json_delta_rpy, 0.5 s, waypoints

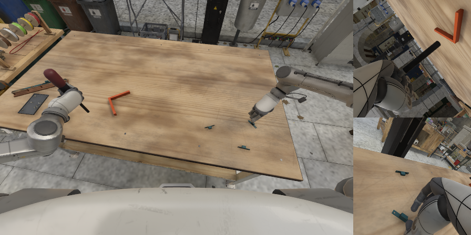R 509 -417 39, 0 0 -100, -55 83 0, 9, tips 17 33 122, 18 69 124, 7 47 80, -11 43 71. L 519 454 254, 71 70 -8, -70 71 10, 0, tips 24 -69 112, 22 -45 68, 6 -43 69, -11 -40 63. Base. Head 0 58. Camera 123 0 679, 53 0 -85, 0 -100 0

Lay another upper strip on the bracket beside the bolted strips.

{"right": {"position": {"x": -5.9, "y": 1.7, "z": -11.1}, "rotation": {"roll": 0.0, "pitch": 0.0, "yaw": -0.5}, "grip": 0.02, "thumb": {"thumb_x": 0.2, "thumb_y": 3.2, "thumb_z": -0.5}, "index": {"index_x": 0.7, "index_y": -3.6, "index_z": -1.0}, "middle": {"middle_x": -0.5, "middle_y": 0.0, "middle_z": -2.2}, "ring": {"ring_x": 0.0, "ring_y": 0.0, "ring_z": -1.5}}, "left": {"position": {"x": -0.2, "y": -0.2, "z": 0.5}, "rotation": {"roll": -0.3, "pitch": 0.2, "yaw": 0.0}, "thumb": {"thumb_x": 0.8, "thumb_y": -1.9, "thumb_z": -1.3}, "index": {"index_x": 1.0, "index_y": 1.0, "index_z": -1.0}, "middle": {"middle_x": 1.0, "middle_y": -4.0, "middle_z": -1.0}, "ring": {"ring_x": -0.1, "ring_y": -0.4, "ring_z": -2.2}}, "base": {"forward": 0.0, "left": -0.1, "turn_left": 0.0}}
